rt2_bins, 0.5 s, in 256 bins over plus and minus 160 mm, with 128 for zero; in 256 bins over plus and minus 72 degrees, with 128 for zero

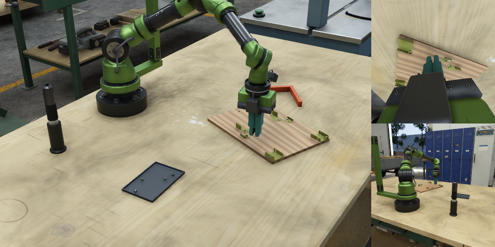R 497 20 816, 0 2 -100, -98 -20 0, 6. Camera 1064 -1059 1503, -53 70 -48, 80 59 -2

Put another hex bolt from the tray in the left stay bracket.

0 140 215 124 129 128 124 255
